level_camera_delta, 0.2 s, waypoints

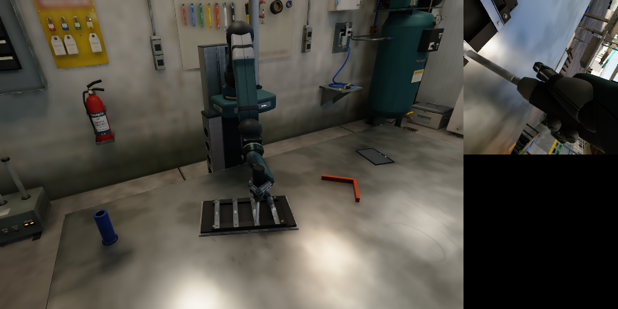R 24 443 564, -55 46 -70, 83 22 -52, 0, tips 66 95 79, 21 32 73, 5 29 65. Base. Camera 600, -2 47 88, 100 5 0

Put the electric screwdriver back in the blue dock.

R501500500500499501500t498500501i501501492m500505491 B500500500
